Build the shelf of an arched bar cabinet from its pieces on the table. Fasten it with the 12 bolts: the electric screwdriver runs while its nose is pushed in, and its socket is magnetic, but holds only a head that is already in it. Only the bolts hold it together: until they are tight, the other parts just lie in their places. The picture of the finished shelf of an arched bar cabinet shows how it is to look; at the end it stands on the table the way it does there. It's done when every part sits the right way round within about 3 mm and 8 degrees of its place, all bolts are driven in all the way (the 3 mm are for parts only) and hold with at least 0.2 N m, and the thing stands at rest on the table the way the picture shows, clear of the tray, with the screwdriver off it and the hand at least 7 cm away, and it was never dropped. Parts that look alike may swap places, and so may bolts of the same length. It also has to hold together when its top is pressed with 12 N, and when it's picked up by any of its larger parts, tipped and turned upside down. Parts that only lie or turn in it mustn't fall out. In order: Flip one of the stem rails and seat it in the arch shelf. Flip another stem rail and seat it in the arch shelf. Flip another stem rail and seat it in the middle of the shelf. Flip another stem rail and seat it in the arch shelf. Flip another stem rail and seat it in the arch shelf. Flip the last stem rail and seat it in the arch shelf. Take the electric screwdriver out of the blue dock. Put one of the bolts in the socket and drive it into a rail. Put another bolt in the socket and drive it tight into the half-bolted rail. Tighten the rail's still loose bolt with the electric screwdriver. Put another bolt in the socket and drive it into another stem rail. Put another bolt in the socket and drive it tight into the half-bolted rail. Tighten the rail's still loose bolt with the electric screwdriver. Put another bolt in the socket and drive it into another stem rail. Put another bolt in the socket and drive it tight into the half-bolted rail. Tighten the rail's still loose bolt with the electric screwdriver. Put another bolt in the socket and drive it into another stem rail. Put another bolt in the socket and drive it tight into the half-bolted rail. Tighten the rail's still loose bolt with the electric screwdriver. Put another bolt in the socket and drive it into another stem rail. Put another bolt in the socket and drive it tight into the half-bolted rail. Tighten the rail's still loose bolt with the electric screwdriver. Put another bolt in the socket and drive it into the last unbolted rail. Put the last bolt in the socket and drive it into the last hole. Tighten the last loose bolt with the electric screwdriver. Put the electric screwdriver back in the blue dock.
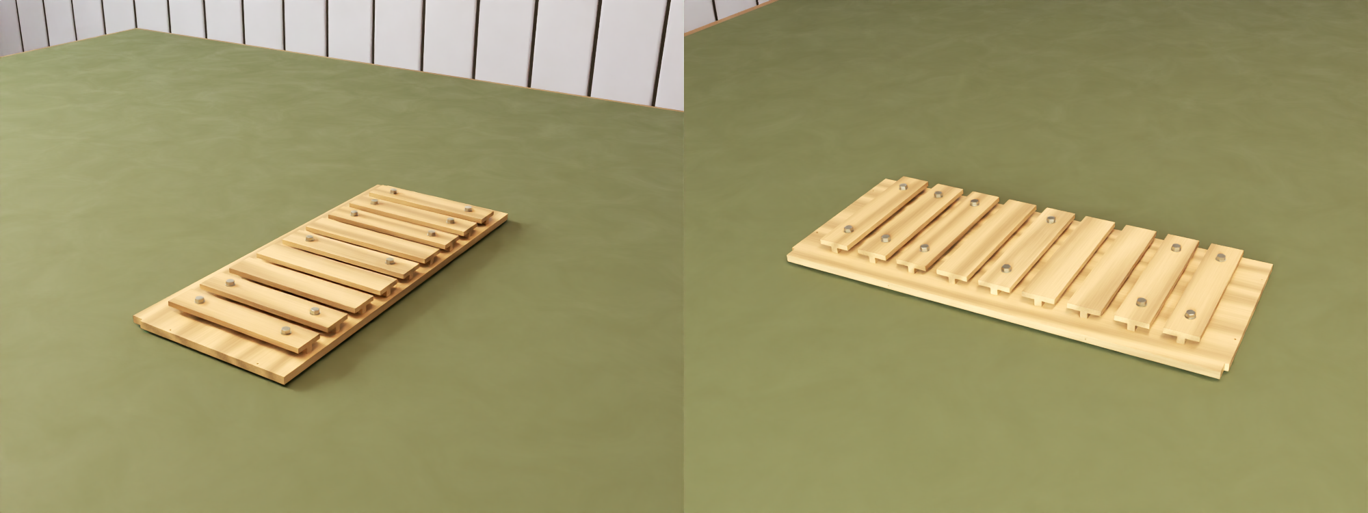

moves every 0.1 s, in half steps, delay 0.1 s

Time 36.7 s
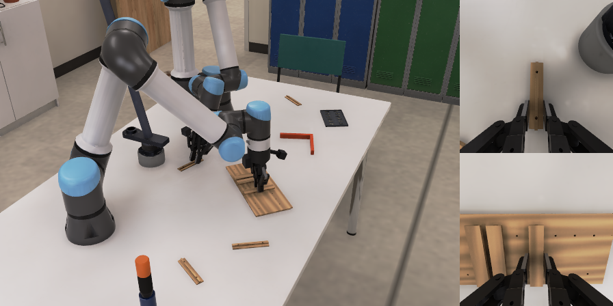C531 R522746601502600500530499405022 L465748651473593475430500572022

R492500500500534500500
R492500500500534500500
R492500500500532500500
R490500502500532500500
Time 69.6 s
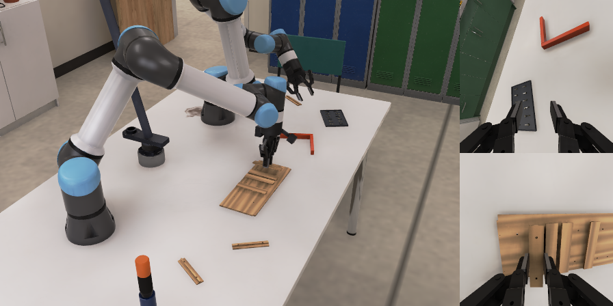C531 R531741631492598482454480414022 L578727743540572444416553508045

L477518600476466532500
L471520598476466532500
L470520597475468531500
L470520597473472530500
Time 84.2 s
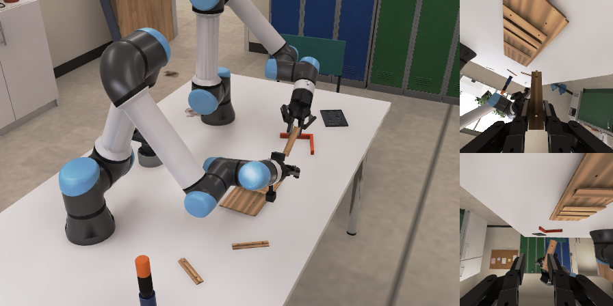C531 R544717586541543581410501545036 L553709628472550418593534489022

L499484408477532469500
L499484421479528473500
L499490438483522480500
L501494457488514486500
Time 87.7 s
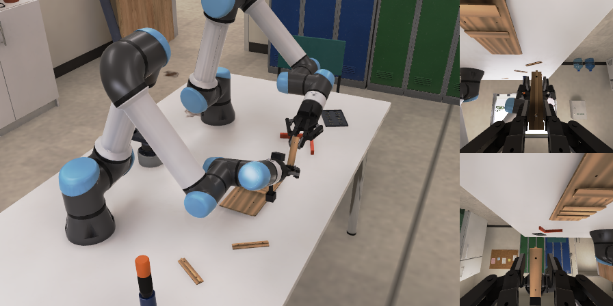C531 R544717586541543581410501545036 L551704602459542419589500455022

R506480511
R509470516
R511466521
R513470522
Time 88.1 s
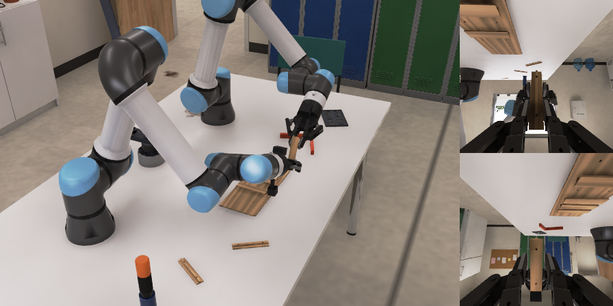C531 R545712589541543581410501545030 L551704602459542419589500455022

R510480519
R506490514
R505498510500500500500
R503502505
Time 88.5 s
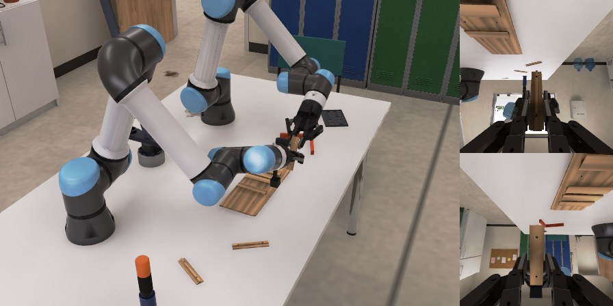C531 R547708593541543581410501545030 L551704602459542419589500455022

R502502504
hold
hold
hold
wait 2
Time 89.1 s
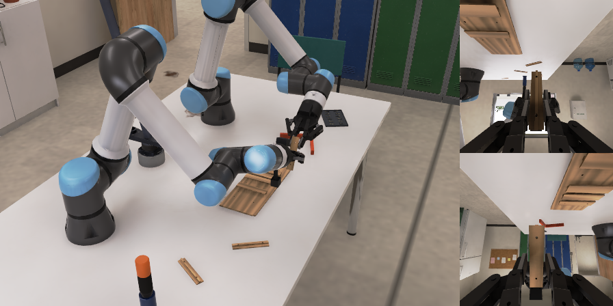C531 R547709594541543581410501544030 L551704602459542419589500455022

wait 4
R500500500500500500488
hold
hold
hold
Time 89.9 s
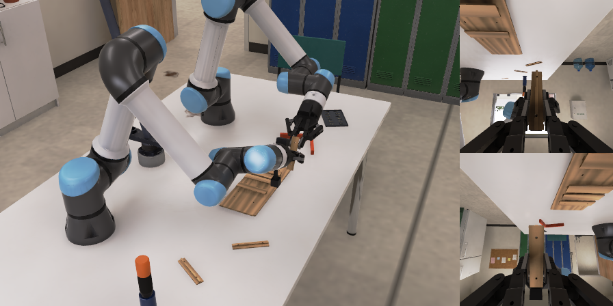C531 R547709594541543581410501544022 L551704602459542419589500455022

R500500500500500500495
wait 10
L500500500500500500515
L500500500500500500512
hold
hold
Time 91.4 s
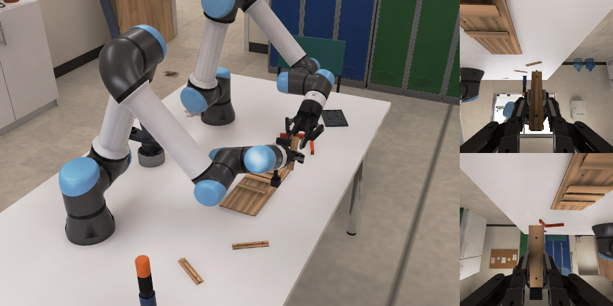C531 R547709594541543581410501544022 L551704602459542419589500455034

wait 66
L501498501
L503496508
L505494515501500501500
L511490523503496505500
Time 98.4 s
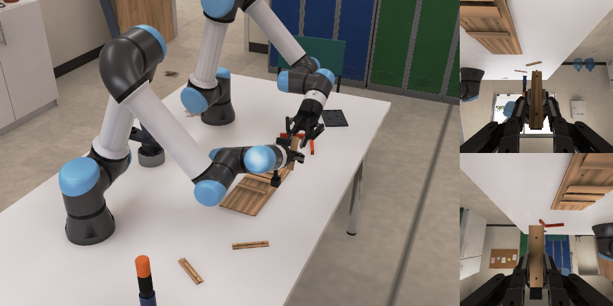C531 R547709594541543581410501544022 L552704603459542419589500455034

L516490530508492515506
R498498496499500501500 L516494533514486526500
R494498495496498502500 L514498532519480536495
R490502502489494501500 L513504528525476547500
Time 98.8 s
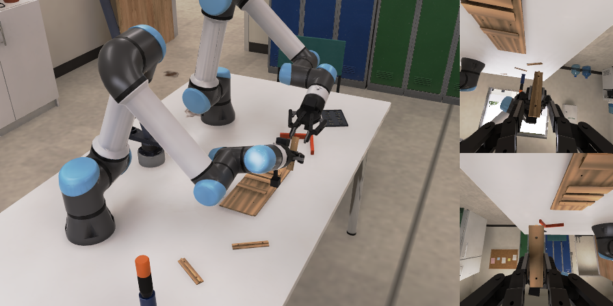C531 R547708593540544580410501544022 L555702610460543419592517464040

R488508513480488498500 L511508523527472554500
R487514526469480499500 L513508525529470555500
R485522538462474501500 L513510525529470555500
R484526548457468499500 L513510525529470555500
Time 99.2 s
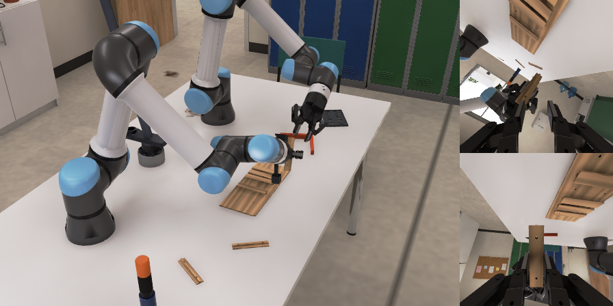C531 R545711597532557576406508533022 L558704615460544419582557491036

R484528553456464498500 L513512525529470555500
R486530555455460497500 L511510526529470555500
R486530552457458497500 L511510526527470557500
R484526550457456497500 L511508523527470557500
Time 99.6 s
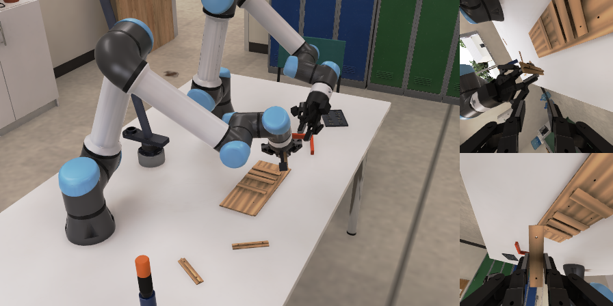C531 R542718609513579560401515501022 L561706621461545420550584522036

R483526552457452497500 L511508523529470555500
R484526553457448497500 L513508525527470554500
R484530553459446498500 L513508525527470557500
R487528550459446498500 L513508525527470557500
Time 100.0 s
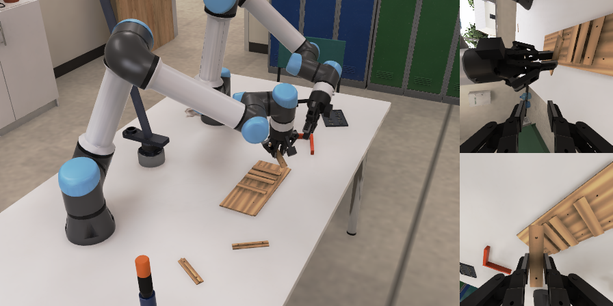C531 R539724620497594534409511461022 L563708626460545420505588547036

R490526550460446497500 L513510525527470557500
R489526552462444498500 L511512526527470557500
R487528550463446499500 L513510525526470555500
R488534546466450499500 L513510525526470555500
